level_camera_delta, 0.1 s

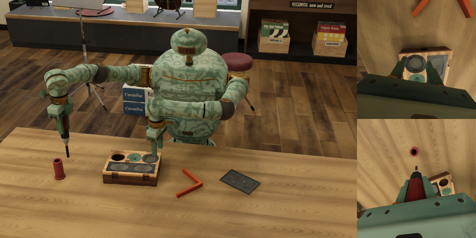R -451 829 1352, 0 100 -1, 28 0 96, 31. L -83 975 1423, 0 100 -1, -37 0 -93, 50. Base. Camera 1089, 0 50 87, 100 -1 0

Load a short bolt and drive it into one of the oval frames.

R500499500500500500491 L530504493500527500460 B500500500
